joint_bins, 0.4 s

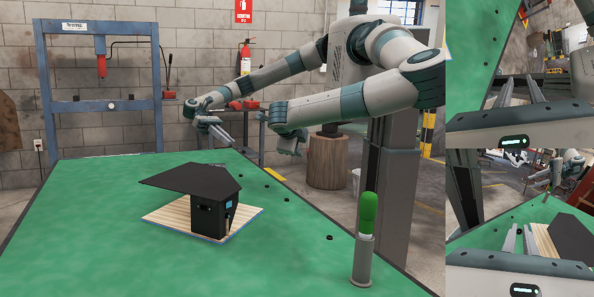R joints 64 25 -84 71 -45 81 -108, 523 2 182, -62 66 -42, 68 72 13, 17. L joints 33 78 -59 121 131 -68 -12, 305 255 222, -39 -78 -50, -31 -40 86, 36. Torso joints 793. Base. Camera 579 1355 486, -2 -97 -24, -100 2 0

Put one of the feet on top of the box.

140 113 120 113 113 119 149 21 141 141 130 129 103 88 165 71 128 128 128 128
